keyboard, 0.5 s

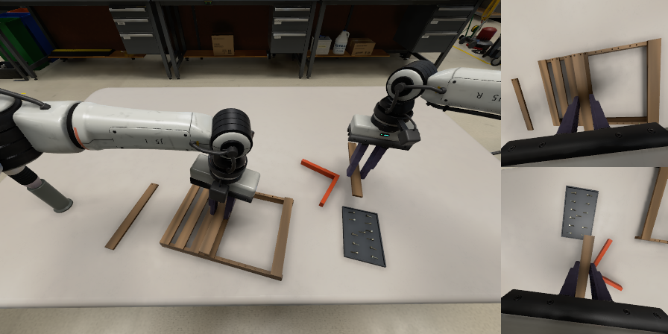R 297 431 368, 0 100 0, -97 0 26, 24. L -76 454 259, -18 98 4, 95 18 -25, 24. Base. Head 0 48. Camera 527, 0 74 67, 100 0 0

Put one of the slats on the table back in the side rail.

R> x24 L> d41 f1 s7 j2 x23
